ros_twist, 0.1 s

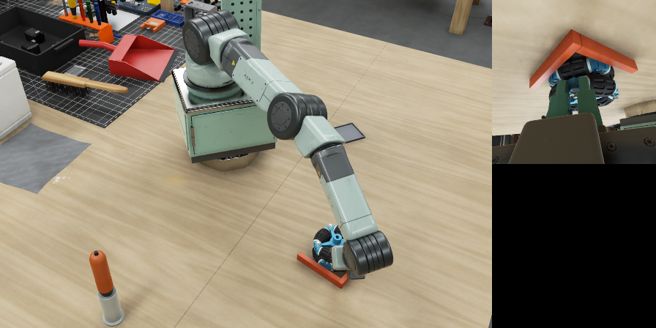R 529 150 63, -56 13 -82, -22 -97 0, 13. Camera 1254 -290 1082, -72 20 -66, 27 96 0

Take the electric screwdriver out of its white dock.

twist: {linear: {x: 0.010, y: -0.003, z: 0.030}, angular: {x: 0.00, y: 0.00, z: 0.00}}
gripper: {position: 0.013}
